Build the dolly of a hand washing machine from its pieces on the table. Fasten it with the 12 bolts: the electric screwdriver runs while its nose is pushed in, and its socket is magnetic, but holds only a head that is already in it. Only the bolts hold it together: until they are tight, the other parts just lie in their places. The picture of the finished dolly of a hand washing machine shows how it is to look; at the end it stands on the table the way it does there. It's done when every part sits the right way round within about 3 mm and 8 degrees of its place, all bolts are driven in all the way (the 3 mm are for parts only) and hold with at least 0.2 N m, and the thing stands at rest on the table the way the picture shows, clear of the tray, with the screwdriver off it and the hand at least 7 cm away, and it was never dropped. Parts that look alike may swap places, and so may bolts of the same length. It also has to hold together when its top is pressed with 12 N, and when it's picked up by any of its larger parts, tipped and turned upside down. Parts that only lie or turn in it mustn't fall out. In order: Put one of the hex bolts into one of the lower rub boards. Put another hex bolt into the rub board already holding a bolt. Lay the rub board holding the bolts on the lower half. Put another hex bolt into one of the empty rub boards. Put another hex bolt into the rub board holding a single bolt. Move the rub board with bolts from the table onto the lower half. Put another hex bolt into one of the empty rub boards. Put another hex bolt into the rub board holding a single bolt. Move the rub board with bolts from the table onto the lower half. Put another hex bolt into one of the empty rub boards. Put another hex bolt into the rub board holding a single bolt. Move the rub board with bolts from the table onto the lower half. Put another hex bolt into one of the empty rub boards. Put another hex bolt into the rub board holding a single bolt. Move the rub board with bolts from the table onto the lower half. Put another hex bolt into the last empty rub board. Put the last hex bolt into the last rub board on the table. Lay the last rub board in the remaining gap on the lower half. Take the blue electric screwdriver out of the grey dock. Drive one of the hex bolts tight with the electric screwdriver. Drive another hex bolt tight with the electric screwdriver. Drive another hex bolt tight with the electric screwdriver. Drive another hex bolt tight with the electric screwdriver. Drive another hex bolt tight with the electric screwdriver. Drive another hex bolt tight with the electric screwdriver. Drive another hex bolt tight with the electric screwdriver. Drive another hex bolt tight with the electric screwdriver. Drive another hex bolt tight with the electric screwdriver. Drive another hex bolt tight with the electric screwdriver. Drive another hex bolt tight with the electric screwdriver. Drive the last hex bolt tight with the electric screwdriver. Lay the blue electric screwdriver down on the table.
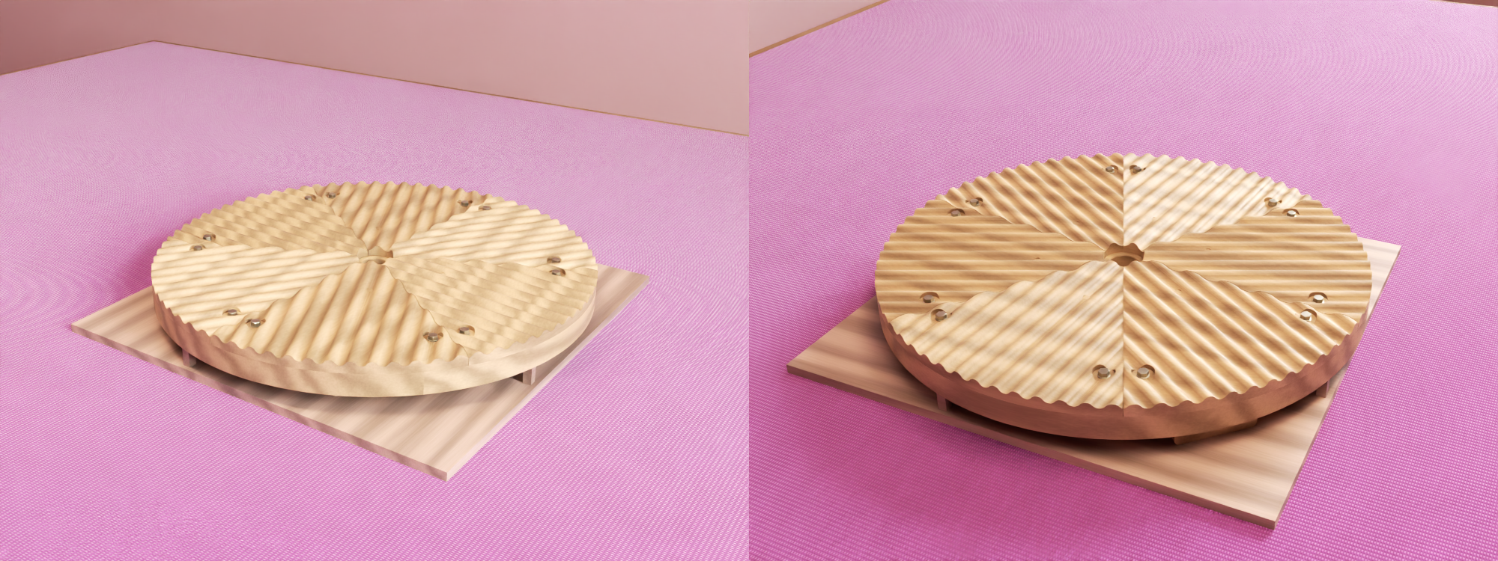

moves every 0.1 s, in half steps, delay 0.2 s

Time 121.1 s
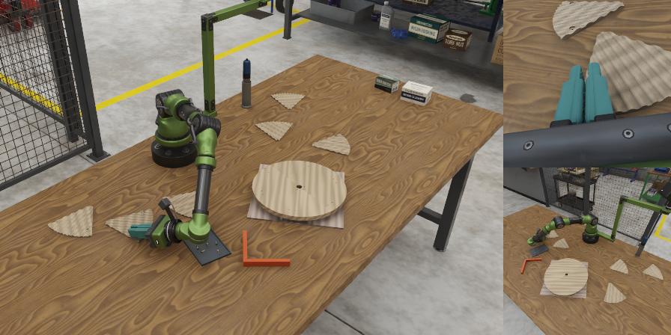C535 R414763549409529531533501594008e468700593

hold
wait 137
R500496500
R500484500501500497500
R500478500498500492540
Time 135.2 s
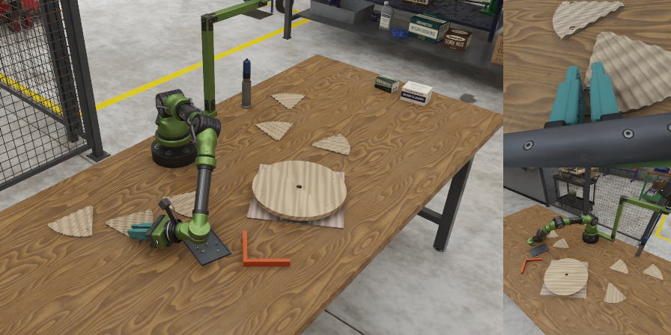C535 R414763549410529531533500594014e468699593

R501482502498500481540
R502488504496500473540
R502492508496498469540
R502494510497498466540
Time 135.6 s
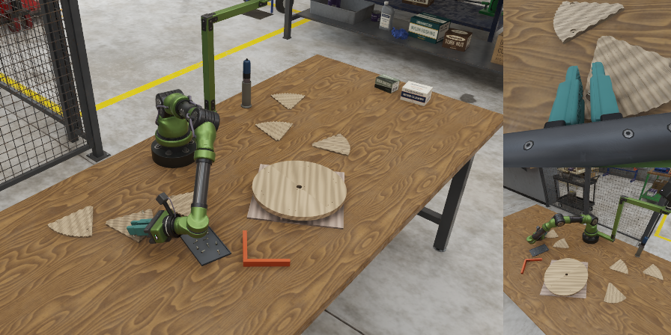C535 R414759549413538531533498595015e465690595

R501492511497498464531
R501492511495496465500
R502494510493496466500
R503494512493496466500
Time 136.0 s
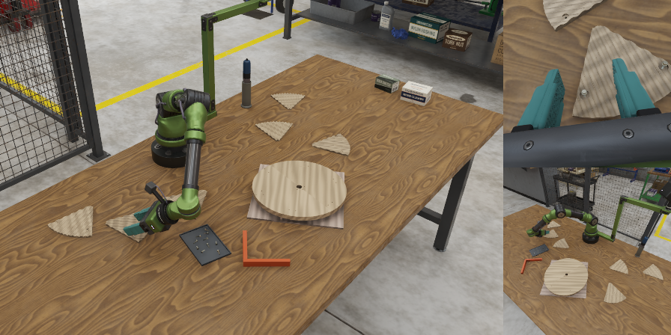C535 R414758551425560528530493595067e458676599

R501492513495496465500
R501494513495496465500
R503496512493496466500
R504496514493496466500
